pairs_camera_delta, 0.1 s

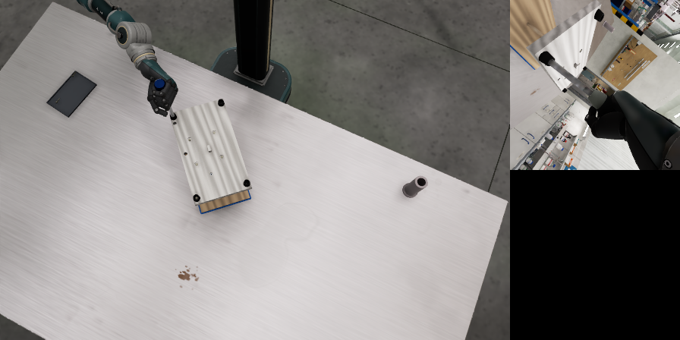R -256 -141 1107, -19 96 -20, 97 21 8, 0, tips 35 64 102, 20 38 67, 5 37 67, -9 33 62, -22 32 59. Base. Camera 1310, 1 -31 -95

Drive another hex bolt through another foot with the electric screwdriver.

position x=+0 y=+0 z=+0 rotation rx=+0.2 ry=+0.0 rz=-0.1 thumb thumb_x=+0 thumb_y=+1 thumb_z=-1 index index_x=+1 index_y=+6 index_z=-11 middle middle_x=+0 middle_y=+8 middle_z=-6 ring ring_x=-1 ring_y=+10 ring_z=-4 little little_x=+0 little_y=+8 little_z=-11 | base forward=+0 left=+0 turn_left=+0.0
